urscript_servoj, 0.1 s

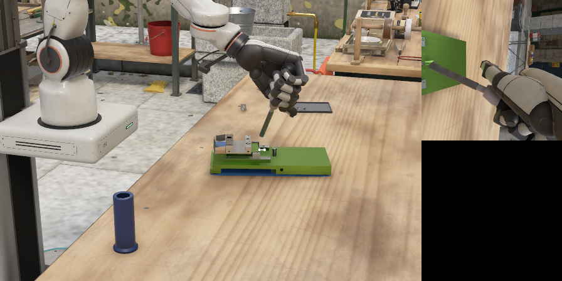R joints 11 7 121 -82 -8 17, 683 -123 920, 46 -56 -69, 72 69 -8, 0, tips 93 135 113, 31 49 92, 8 49 78, -17 49 73, -40 54 83. Torso joints 412. Base. Camera 948 -1615 1415, -27 90 -34, 96 29 0
servoj([0.1947, 0.1135, 2.1183, -1.4259, -0.1473, 0.2928])
rq_move(255)
set_thumb([0.093, 0.135, 0.113])
set_index([0.031, 0.049, 0.092])
set_middle([0.008, 0.049, 0.078])
set_ring([-0.017, 0.049, 0.073])
set_little([-0.040, 0.054, 0.083])
set_torso([0.412])
set_base([0.000, 0.000, 0.0000])

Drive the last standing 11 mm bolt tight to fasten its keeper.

servoj([0.1273, 0.1034, 2.1165, -1.3950, 0.0984, 0.2363])
set_thumb([0.091, 0.136, 0.113])
set_index([0.032, 0.050, 0.087])
set_middle([0.008, 0.053, 0.079])
set_ring([-0.017, 0.051, 0.070])
set_little([-0.040, 0.055, 0.082])
